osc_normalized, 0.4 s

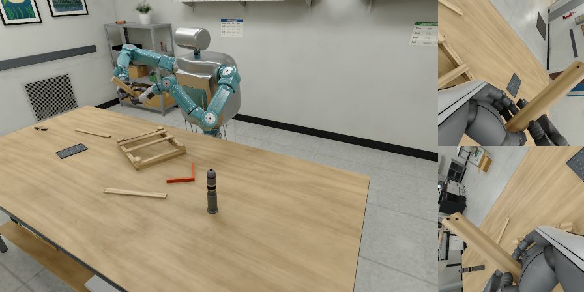R 518 -111 328, 0 100 0, 71 0 -71, 13, tips 17 28 106, 17 67 107, 7 45 63. L 502 -115 311, 7 -100 -1, -71 -6 70, 26, tips 15 -27 124, 24 -68 125, 6 -68 124. Base. Camera 1301 1136 761, -67 -55 -49, -63 78 -2

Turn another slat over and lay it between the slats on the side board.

[0.000, 0.000, 0.000, 0.000, 0.000, 0.000, 1.00, 0.000, 0.000, 0.000, 0.000, 0.000, 0.000, 0.000, 0.000, 0.000, 0.000, 0.000, 0.000, 0.000, 0.000, 0.000, 0.77, 0.004, -0.007, 0.001, -0.005, 0.013, 0.001, 0.000, 0.014, -0.003, 0.000, 0.000, 0.000]
